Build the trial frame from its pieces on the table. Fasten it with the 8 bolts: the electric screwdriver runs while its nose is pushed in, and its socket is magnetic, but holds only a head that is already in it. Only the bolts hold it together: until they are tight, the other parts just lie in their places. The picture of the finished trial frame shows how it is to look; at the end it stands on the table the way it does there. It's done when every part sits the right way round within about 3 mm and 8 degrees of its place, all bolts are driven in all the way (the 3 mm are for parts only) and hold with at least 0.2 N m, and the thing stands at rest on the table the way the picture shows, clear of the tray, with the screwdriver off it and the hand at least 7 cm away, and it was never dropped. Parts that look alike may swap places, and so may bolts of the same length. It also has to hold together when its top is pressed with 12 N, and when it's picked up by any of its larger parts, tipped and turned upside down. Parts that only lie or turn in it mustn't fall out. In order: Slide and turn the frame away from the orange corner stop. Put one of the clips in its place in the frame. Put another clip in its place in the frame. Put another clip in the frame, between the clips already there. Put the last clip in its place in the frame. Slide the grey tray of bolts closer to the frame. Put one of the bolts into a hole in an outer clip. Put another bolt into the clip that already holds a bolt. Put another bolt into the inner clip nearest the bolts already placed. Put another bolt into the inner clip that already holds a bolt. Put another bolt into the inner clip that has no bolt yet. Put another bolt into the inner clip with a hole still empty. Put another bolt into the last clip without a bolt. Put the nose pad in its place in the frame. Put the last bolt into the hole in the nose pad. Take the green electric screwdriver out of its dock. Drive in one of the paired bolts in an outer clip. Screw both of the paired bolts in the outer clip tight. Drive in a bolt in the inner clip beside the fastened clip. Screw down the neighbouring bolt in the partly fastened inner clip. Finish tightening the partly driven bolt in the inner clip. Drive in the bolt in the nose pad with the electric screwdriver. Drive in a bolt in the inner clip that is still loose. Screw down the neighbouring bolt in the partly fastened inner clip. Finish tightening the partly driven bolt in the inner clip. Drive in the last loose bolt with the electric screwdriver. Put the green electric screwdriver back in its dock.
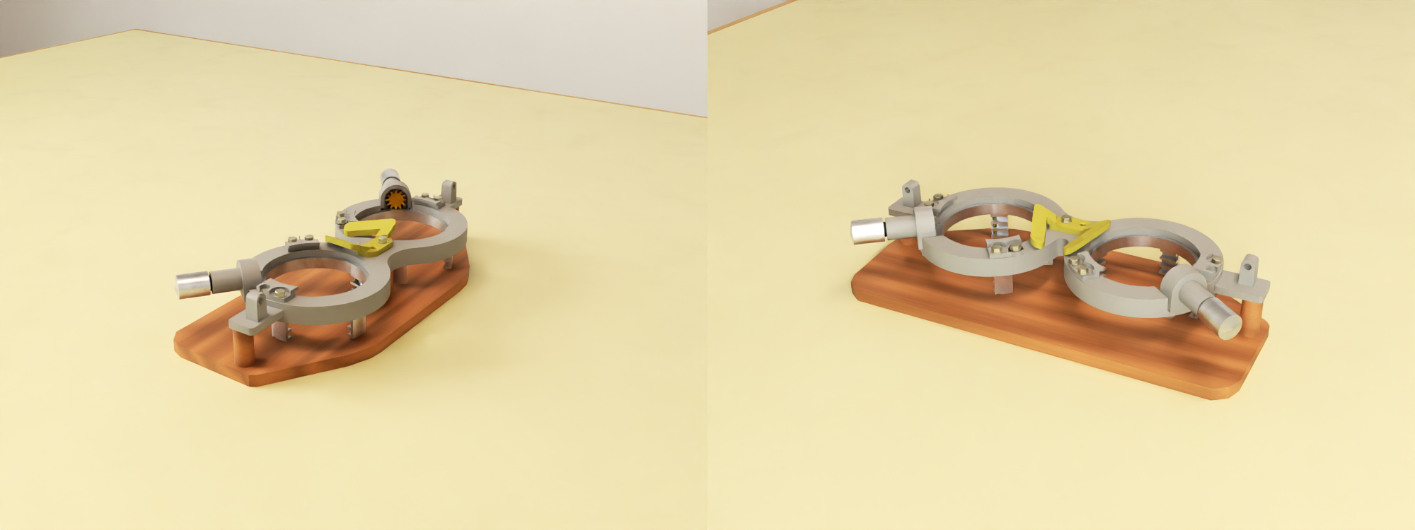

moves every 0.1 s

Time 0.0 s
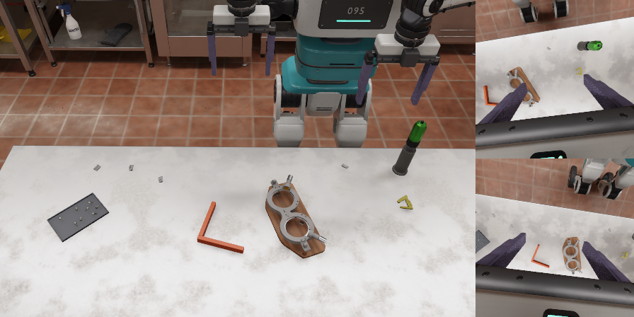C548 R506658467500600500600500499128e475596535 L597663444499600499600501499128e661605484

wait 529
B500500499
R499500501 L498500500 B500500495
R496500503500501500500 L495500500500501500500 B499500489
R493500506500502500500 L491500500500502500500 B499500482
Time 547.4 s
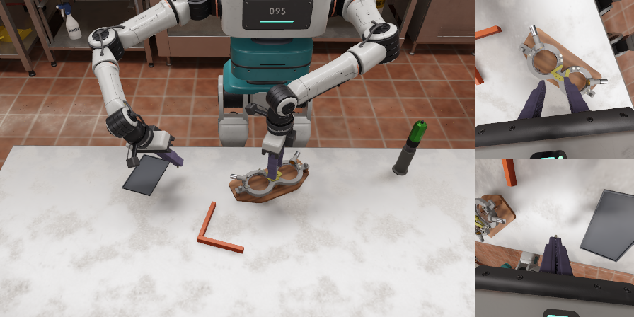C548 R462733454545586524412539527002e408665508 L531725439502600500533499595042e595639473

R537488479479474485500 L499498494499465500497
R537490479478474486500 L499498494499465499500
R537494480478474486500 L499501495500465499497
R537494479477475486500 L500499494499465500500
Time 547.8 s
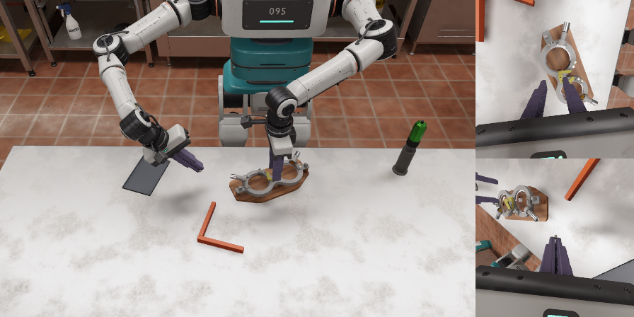C548 R478728445555582517422558476002e413666502 L531724436502600501479500598036e593638473

R538495479475475487500 L500499494499466500497
R538496480474476488500 L500499494499466500500
R537498480474477489500 L499499495499465500497
R536499479473477490500 L499498494499465500500
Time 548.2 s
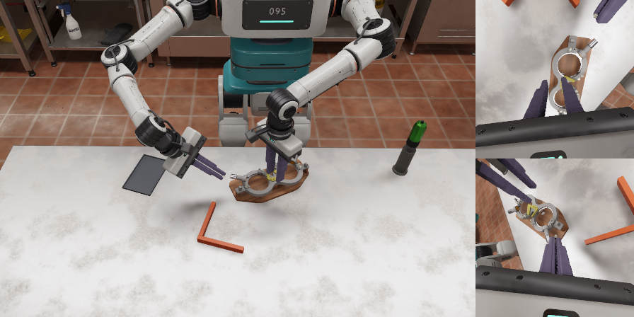C548 R495727435565576509451551430002e419671497 L531724434502600500433501574030e591637473

R536499479472477490500 L499498494500465500497
R536501479472478490500 L500498494500465500500
R536503481474480492500 L500499495499466500497
R536503484477484494500 L499499495499466500500
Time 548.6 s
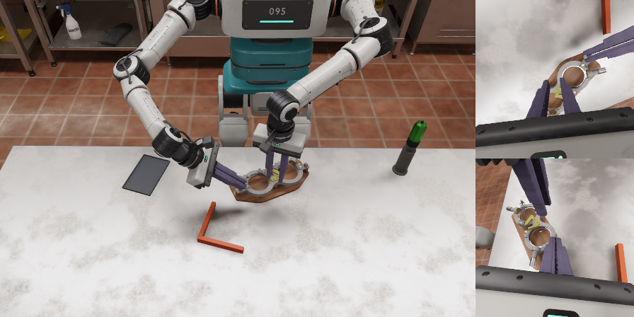C548 R511727426573568503485520403002e428678492 L531723431501600501404501529024e590636473

R534504488481488495500 L499499495500465500497
R530503492487492496500 L499499494500465499500
R524502496493496498500 L499499494499465499497
R516500499 L499499495499465500500
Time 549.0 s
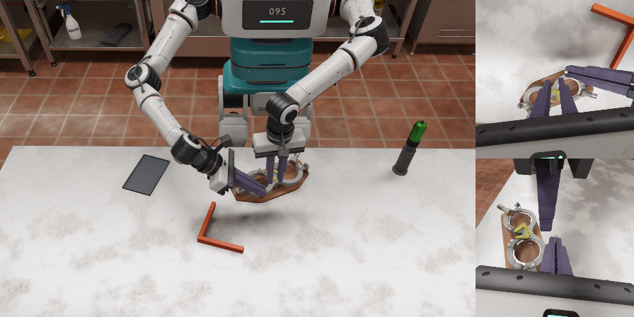C548 R524728422577564499499500400002e436681489 L530722428501600501403501476018e587636474

R509499501 L499498494500465500497
L499498494500465500500
L499499495499466500500
L499499494499466500500
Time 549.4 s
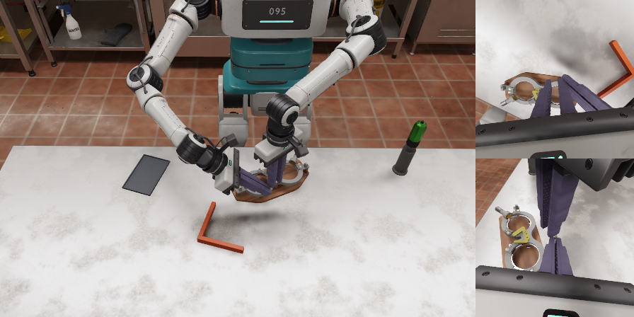C548 R527728423577564499499500400002e437681488 L530722426500600501428501430015e585635474

L500498494500465500500e492496502
L500498494500465500500
R500500500 L499498494500467500500
L499499495500471500500
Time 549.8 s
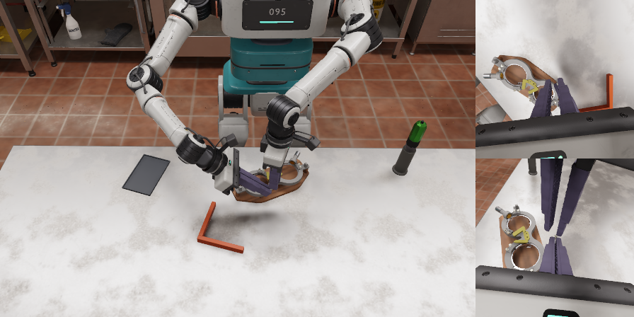C548 R527728423577564499498500400002e436682488 L530721423499600501473501404015e582634475

L499499496500477500500
L499499498500484500500
L500500499500491500500
L500500499
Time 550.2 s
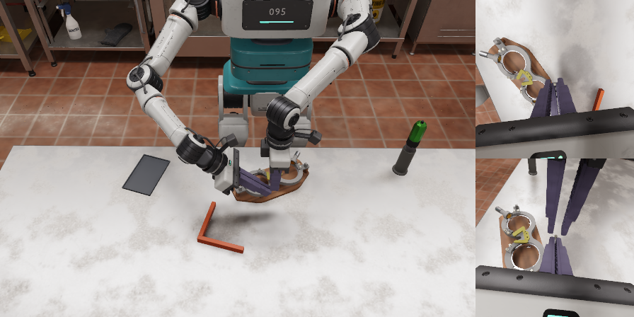C548 R527728423577564499498500400002e436682488 L530721422499600501499501400015e580634475

hold
hold
hold
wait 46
L500501500500500501500
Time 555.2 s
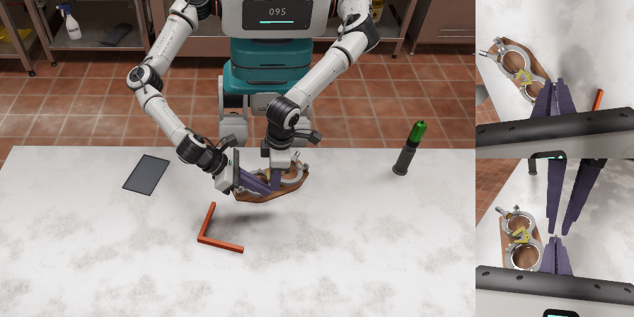C548 R527728423577564499498500400002e436682488 L530721422499600501499501400015e580634475

L501502500500500502500
L501504501500499503500
L501505501500499503500
L501506501500500502500
